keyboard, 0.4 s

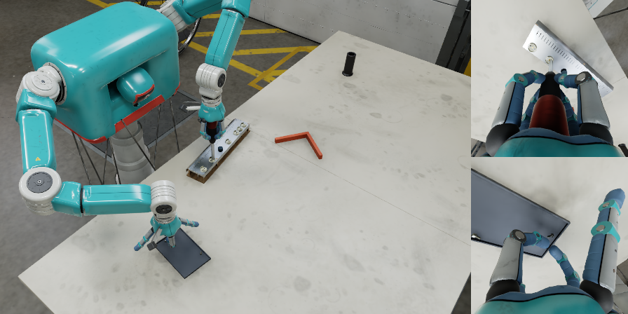R -196 1068 754, -7 99 13, -45 -14 88, 5, tips 0 -9 111, 92 0 112, 0 9 111, -92 0 112. L -71 936 1064, -1 100 -3, -78 1 63, 22, tips 0 19 121, 18 0 122, 0 -17 121, -18 0 121. Base. Camera 1091, 0 70 71, 100 0 0

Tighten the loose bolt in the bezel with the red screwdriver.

L> x15
